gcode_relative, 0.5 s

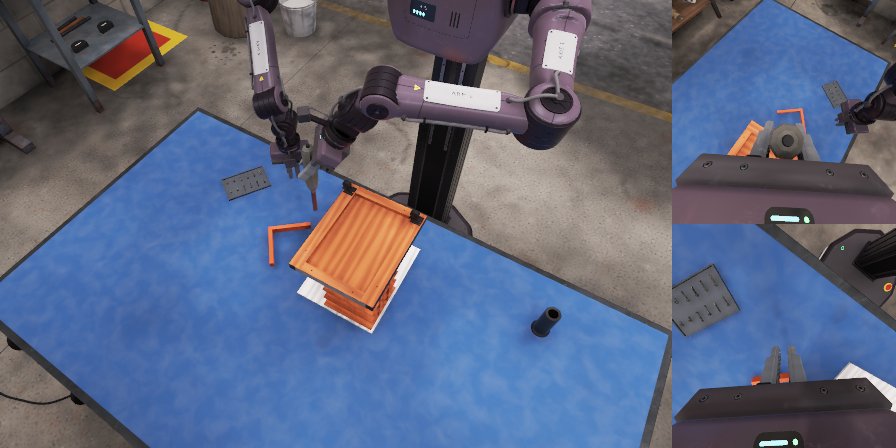R 373 -292 117, -1 1 -100, -61 79 1, 10. L 537 -99 415, 29 -50 -82, -87 -50 0, 30. Base. Camera 1050 355 1186, -45 -34 -83, -55 83 -4

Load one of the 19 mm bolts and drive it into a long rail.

T1 G91 G1 X0.0 Y2.1 Z0.7 A-0.2 B0.0 C0.0 S10.2
T2 G91 G1 X-0.1 Y3.0 Z0.3 A0.0 B0.0 C0.0 S0.1
M100 (base) -3.5 -47.7 3.4
